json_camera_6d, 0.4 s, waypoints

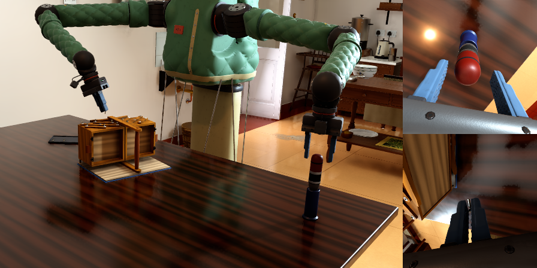R -402 -105 1978, 37 92 13, -79 24 56, 6. L 348 65 1426, -5 96 27, 92 15 -35, 59. Camera 631, 5 -96 -27
{"right": {"position": [-0.402, -0.105, 1.978], "rotation": [-0.489, 0.306, -0.817, -0.792, 0.237, 0.563], "gripper": 0.006}, "left": {"position": [0.348, 0.065, 1.426], "rotation": [0.377, -0.230, 0.897, 0.925, 0.146, -0.351], "gripper": 0.059}}

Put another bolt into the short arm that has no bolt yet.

{"right": {"position": [-0.324, -0.122, 1.899], "rotation": [-0.619, 0.634, -0.463, -0.595, 0.006, 0.804], "gripper": 0.000}, "left": {"position": [0.348, 0.064, 1.426], "rotation": [0.377, -0.229, 0.898, 0.925, 0.147, -0.351], "gripper": 0.059}}
